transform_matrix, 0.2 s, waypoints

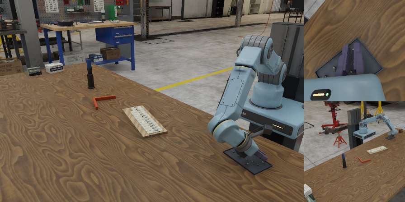R 530 230 38, -62 52 -59, 65 76 0, 10. Base. Camera 1273 510 551, -58 -71 -40, -77 63 0
matrix: -0.450 0.647 -0.616 0.530 0.379 0.763 0.524 0.230 0.809 0.002 -0.588 0.038; gripper: 0.010
base: 0.000 0.000 0.000

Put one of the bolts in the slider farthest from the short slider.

matrix: -0.451 0.647 -0.614 0.530 0.379 0.762 0.525 0.231 0.808 0.004 -0.589 0.032
